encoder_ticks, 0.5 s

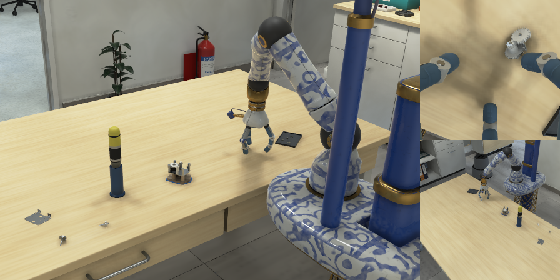R joints -25 38 -42 115 37 42 41, 471 -61 32, 0 0 -100, 17 -99 0, 74, tips 0 -45 146, 39 23 146, -39 23 146. Torso joints 455. Base. Camera -785 1140 884, 71 -56 -43, -61 -79 3
1761,2476,1573,3355,2474,2523,2509,74,0,-45,146,39,23,146,-39,23,146,455,0,0,2048

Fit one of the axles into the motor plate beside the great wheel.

1749,2487,1552,3320,2461,2573,2567,66,0,-41,146,34,20,146,-34,20,146,455,0,0,2048
